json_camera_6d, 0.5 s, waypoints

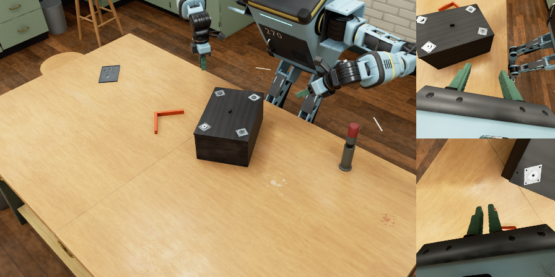R -21 -310 1845, 6 75 66, 30 62 -72, 12. L 356 -171 1578, -48 19 86, 76 -40 51, 58. Base. Camera 1210, -6 -74 -67
{"right": {"position": [-0.021, -0.310, 1.845], "rotation": [0.953, -0.241, 0.185, 0.298, 0.622, -0.724], "gripper": 0.012}, "left": {"position": [0.356, -0.171, 1.578], "rotation": [-0.439, -0.897, -0.048, 0.761, -0.399, 0.511], "gripper": 0.058}, "base": [0.000, 0.000, 0.000]}

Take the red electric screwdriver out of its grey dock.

{"right": {"position": [-0.093, -0.387, 1.933], "rotation": [0.953, -0.242, 0.184, 0.299, 0.624, -0.722], "gripper": 0.012}, "left": {"position": [0.460, -0.116, 1.503], "rotation": [-0.534, -0.704, 0.468, 0.838, -0.367, 0.405], "gripper": 0.058}, "base": [0.000, 0.000, 0.000]}
